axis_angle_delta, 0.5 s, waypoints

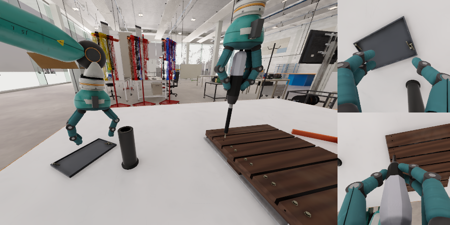R 500 -210 221, 2 -1 -100, 0 -100 1, 18, tips 0 -18 145, 12 16 146, -12 19 146. L 529 203 61, -7 12 -99, 55 -82 -14, 70, tips 0 44 144, 12 -43 145, -12 -43 146. Base. Head -4 20. Camera 197 -7 254, 94 -7 -34, -8 -100 0

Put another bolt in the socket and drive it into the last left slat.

right position: 0.4 0.0 -0.5; gripper: 0.4; thumb: 0.0 2.6 -1.2; index: 0.0 -2.4 -1.1; middle: 0.0 -2.3 -1.0
left position: 0.0 0.0 0.1; gripper: 6.9; thumb: 0.0 0.0 0.0; index: 0.0 0.0 0.0; middle: 0.0 0.0 0.0
base: 0.0 0.0 0.0
head: 0.1 0.0
